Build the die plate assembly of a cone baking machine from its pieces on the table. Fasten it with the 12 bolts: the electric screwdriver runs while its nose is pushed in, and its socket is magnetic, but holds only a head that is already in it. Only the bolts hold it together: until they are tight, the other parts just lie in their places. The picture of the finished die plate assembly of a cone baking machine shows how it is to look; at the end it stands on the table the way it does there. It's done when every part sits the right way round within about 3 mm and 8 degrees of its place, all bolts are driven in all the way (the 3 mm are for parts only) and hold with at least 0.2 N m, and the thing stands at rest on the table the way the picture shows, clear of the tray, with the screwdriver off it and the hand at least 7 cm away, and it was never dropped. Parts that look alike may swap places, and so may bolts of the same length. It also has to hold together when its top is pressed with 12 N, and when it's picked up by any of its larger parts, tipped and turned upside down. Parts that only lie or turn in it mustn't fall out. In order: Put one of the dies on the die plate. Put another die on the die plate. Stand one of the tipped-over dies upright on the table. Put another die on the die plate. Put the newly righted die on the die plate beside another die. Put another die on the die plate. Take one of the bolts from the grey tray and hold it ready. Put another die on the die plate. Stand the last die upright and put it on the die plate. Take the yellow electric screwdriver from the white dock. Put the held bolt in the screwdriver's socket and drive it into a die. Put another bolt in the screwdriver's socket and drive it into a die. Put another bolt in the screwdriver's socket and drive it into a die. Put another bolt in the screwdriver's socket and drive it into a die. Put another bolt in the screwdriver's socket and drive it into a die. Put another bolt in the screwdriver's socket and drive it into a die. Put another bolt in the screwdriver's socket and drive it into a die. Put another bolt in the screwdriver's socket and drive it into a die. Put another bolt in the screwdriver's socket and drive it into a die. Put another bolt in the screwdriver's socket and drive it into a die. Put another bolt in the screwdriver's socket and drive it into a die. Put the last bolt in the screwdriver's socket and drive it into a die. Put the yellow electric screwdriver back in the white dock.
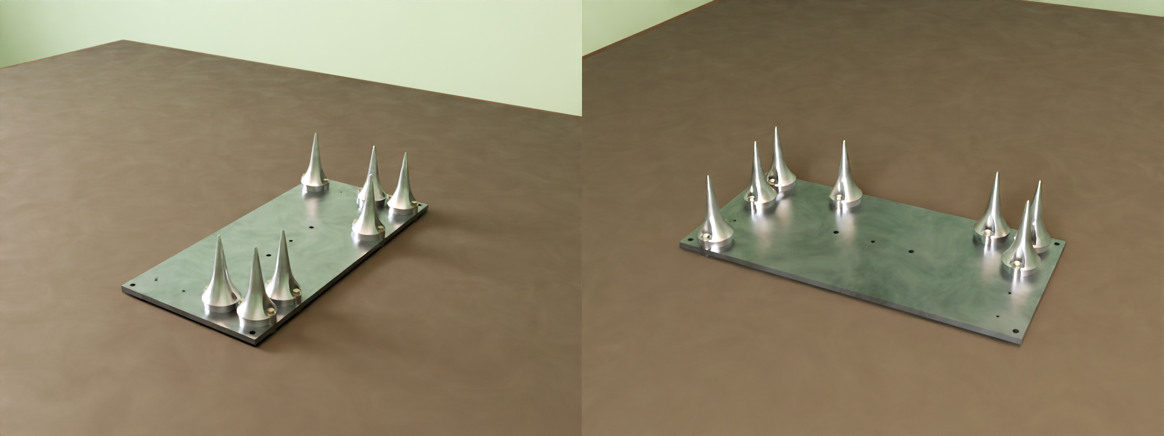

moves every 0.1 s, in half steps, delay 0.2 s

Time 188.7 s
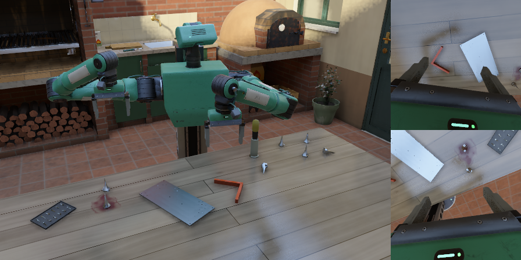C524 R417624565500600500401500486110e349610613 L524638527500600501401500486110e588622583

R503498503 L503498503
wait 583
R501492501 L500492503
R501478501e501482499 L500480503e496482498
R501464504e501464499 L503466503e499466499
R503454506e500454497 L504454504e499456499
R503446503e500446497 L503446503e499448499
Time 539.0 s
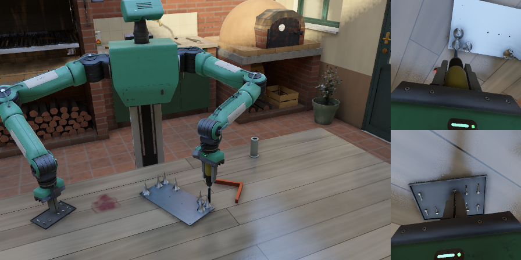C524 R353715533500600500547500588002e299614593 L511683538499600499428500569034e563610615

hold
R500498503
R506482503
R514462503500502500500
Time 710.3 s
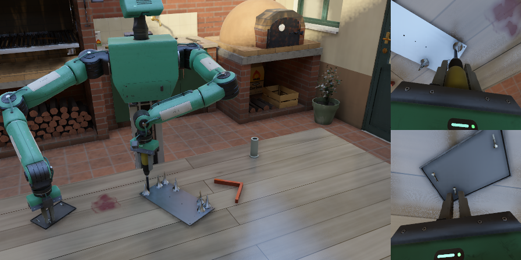C524 R355713516500600500575500566012e308619587 L445683562499600497408500540034e530603594

hold
hold
hold
hold
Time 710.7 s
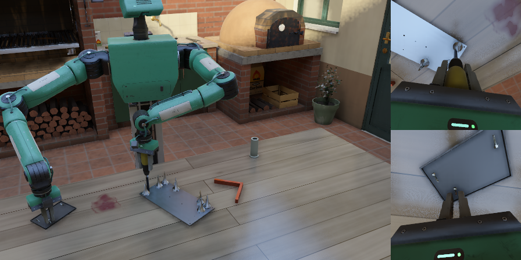C524 R355713516500600500575500566012e308619587 L445684562499600497408500540034e530603594

hold
hold
hold
hold
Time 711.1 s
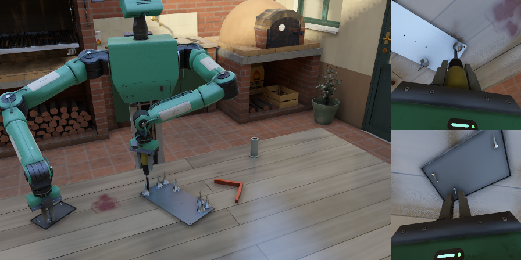C524 R355713516500600500575500566012e308619587 L445684562499600497408500540034e530603594

hold
L501506504
R498500504 L501508504
R498504504
R500506503
R501504501 L503506503
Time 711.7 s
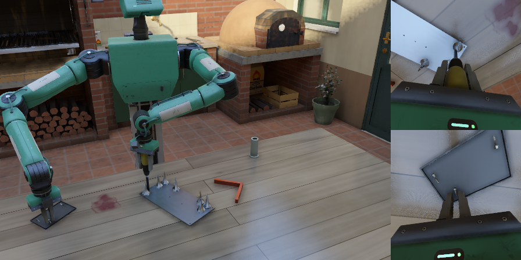C524 R355713516500600500576500566012e308619587 L445684562499600497408500540034e530603594

R501504501
R503504503 L503508503
R503504503
hold
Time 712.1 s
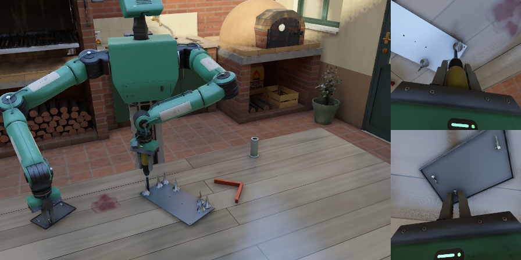C524 R355715516500600500575500566012e308620587 L445684562499600497408500540034e530603594

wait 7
R501500501500500500489
hold
R503498500
hold
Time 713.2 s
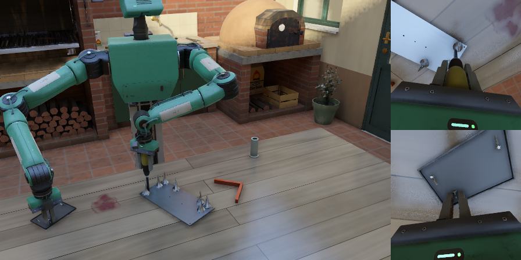C524 R355715516500600500576500566003e308620587 L445684562499600497408500540034e530604594

hold
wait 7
R501496501
R506478503
R512458508500502500500
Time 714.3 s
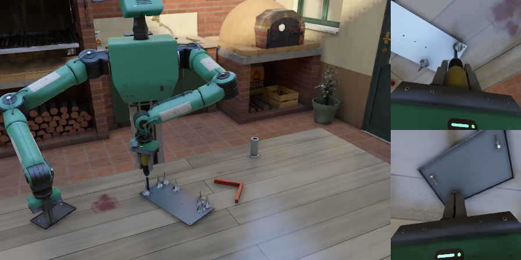C524 R355715516500600500575500566002e308620586 L445684562499600497408500540034e530604594

R526460511503516494500
R540472514507532490500
R549480515510548485500
R553484516512560481500
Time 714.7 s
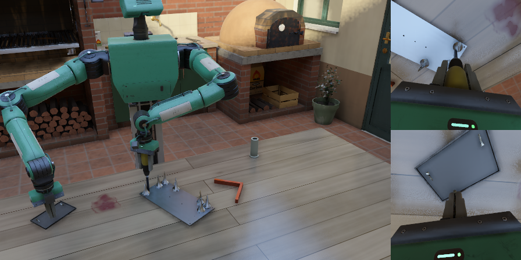C524 R359708518503600502581497559002e307618587 L445684562499600497408500540034e530604594

R557486518512564481500e504504496
R562484517512564481500
R567482517514564479500
R567482520514564479500
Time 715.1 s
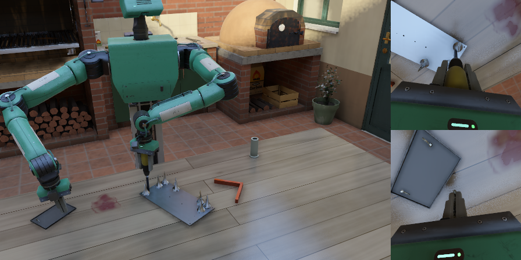C524 R371705521518598505597481517002e307619587 L445684562499600497408500540034e530604594

R567484520512564481500
R566482515515562481500
R569482518523560481500
R569482521530558480500
